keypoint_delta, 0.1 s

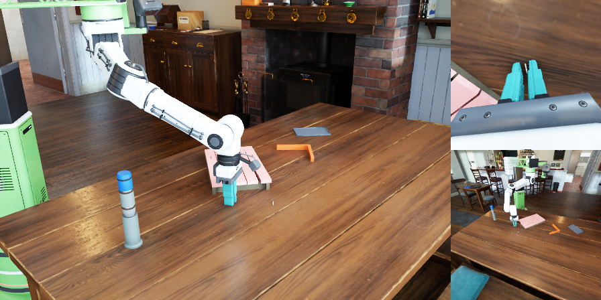R -5 613 1156, 0 100 0, -37 0 -93, 13. Base. Camera 625, -1 36 93, 100 3 0

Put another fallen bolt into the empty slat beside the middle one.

R500500500503500508497500493 B500500500
